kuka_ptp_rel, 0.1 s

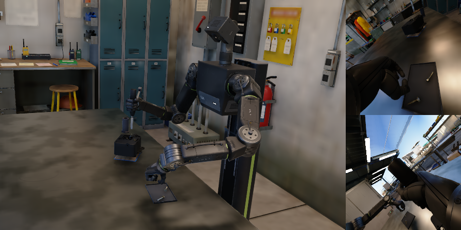R joints 4 25 4 110 113 -61 17, 445 -137 273, -25 96 7, 96 24 17, 0, tips 30 52 87, 16 29 62, 5 28 62, -7 24 59, -17 23 58. L joints 39 51 -43 75 101 -70 -56, 513 280 62, -16 -15 -98, -46 89 -6, 1, tips 14 -30 90, 16 -49 92, 5 -37 62, -8 -34 55, -18 -33 50. Torso joints 715. Base. Camera 1021 1375 699, -43 -86 -28, -90 43 6

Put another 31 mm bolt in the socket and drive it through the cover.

L: PTP_REL {A1 -0.58, A2 0.66, A3 -0.48, A4 0.94, A5 -2.04, A6 1.31, A7 -1.43}
L: GRIP(0.7)
